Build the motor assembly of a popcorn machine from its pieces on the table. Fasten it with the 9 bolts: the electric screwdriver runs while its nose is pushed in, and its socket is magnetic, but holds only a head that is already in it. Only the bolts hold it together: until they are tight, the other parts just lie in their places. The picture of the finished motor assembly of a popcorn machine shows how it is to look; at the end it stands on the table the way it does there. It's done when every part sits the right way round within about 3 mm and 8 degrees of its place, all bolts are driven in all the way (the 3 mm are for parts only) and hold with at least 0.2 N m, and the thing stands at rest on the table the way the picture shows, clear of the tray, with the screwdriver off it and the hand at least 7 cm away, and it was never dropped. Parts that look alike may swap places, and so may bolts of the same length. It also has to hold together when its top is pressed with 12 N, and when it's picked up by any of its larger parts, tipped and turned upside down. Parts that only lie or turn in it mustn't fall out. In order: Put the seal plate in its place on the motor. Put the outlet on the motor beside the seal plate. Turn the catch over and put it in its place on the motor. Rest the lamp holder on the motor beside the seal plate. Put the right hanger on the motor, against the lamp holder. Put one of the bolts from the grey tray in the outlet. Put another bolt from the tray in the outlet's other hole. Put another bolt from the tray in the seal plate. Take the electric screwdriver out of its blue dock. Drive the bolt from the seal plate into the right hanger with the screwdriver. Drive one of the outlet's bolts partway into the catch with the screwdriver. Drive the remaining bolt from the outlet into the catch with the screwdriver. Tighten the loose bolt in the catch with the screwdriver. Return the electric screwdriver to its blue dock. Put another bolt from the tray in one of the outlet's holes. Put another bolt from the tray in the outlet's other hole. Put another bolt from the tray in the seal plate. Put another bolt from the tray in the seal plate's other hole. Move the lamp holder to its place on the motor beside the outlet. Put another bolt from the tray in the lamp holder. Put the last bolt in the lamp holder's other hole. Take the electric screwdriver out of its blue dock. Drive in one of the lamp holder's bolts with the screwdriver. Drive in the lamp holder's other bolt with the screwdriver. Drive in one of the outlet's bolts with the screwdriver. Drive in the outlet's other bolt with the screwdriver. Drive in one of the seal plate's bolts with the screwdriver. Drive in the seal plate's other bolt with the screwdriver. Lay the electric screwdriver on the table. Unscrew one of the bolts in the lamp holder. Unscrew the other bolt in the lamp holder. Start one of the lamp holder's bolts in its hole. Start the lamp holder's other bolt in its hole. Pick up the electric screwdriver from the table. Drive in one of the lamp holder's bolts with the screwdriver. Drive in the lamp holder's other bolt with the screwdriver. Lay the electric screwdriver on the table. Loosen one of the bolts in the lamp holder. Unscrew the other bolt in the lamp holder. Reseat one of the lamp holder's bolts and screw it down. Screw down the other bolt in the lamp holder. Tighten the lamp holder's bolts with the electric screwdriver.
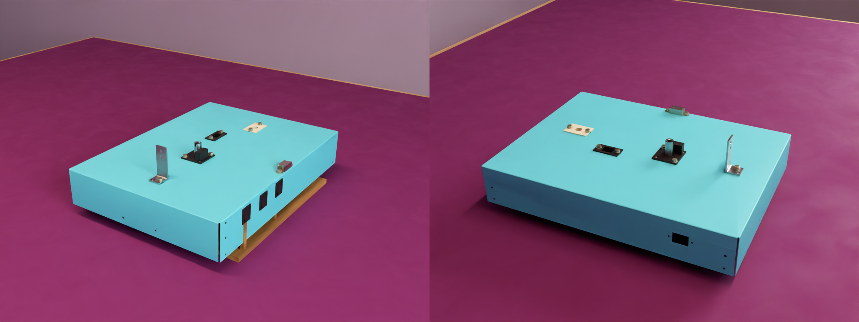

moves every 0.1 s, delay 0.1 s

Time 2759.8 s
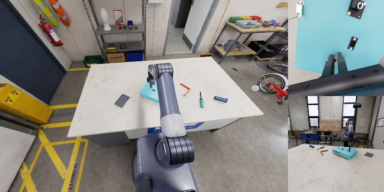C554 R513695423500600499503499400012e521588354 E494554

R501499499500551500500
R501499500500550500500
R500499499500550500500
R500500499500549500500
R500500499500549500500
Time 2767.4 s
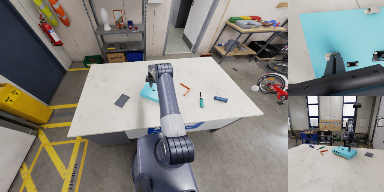C554 R513695423501600499597499478005e521588354 E494554

R501500499500500500507
hold
hold
R501499500500505500500
R501499500500524500500
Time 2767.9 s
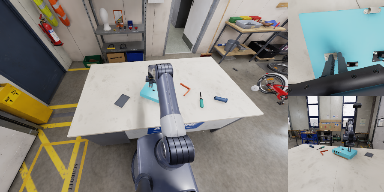C554 R513695423501600499597499477012e521588354 E494554

R500499499501542500500
R500499499501549500500
R500499499500550500500
R500499499500549500500
R500499499500549500500
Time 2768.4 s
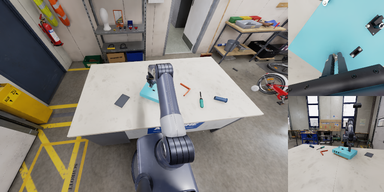C554 R513695423500600499542499409012e521588354 E494554

R500499499500549500500
R500499499500550500500
R500499500500550500500
R500499500500549500500
R500500499500550500500
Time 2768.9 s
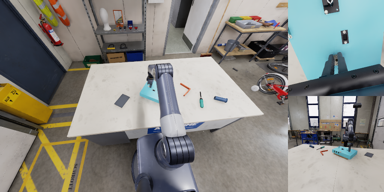C554 R513695423500600499451499413012e521588354 E494554

R501500499500550500500
R501499499500550500500
R501499499500549500500
R501499499501550500500
R501499499501550500500
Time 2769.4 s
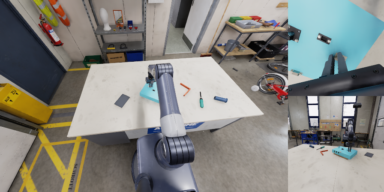C554 R513695423500600499401500490012e521588354 E494554

R501499499500550500500
R500499499500550501500
R500499499500550500500
R501499499500550500500
R501499499500549500500
